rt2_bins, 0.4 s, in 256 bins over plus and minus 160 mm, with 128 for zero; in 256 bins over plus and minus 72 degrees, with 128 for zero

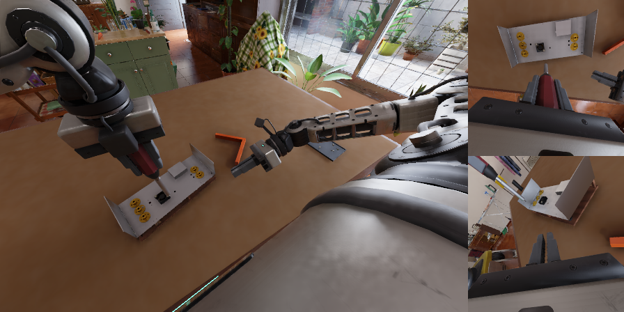R 322 -190 87, 17 89 -41, 79 -37 -49, 6. L 348 0 228, 0 -1 -100, -13 -99 1, 28. Base. Head -33 50. Camera 105 -42 471, 54 -35 -77, -55 -84 0

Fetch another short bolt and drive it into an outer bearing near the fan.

0 146 64 124 104 184 85 236 153 184 107 128 128 128 255 128 128 128 128 128
